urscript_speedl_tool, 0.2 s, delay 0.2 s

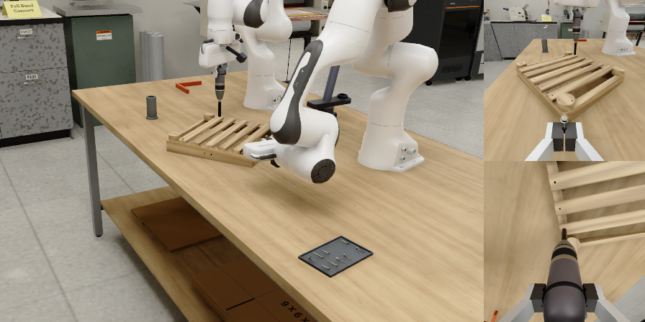R -67 441 1884, 0 100 0, -57 0 -82, 35. L 89 535 1439, -44 7 90, 90 -1 44, 2. Camera 658, 1 38 92, 100 -3 0

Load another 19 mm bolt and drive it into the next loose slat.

speedl(in_tool([0.000, 0.000, 0.000, 0.00, 0.00, 0.00]), a=5) # right
rq_move(255) # right
speedl(in_tool([-0.003, 0.001, 0.026, 0.00, 0.02, 0.00]), a=5) # left
rq_move(255) # left
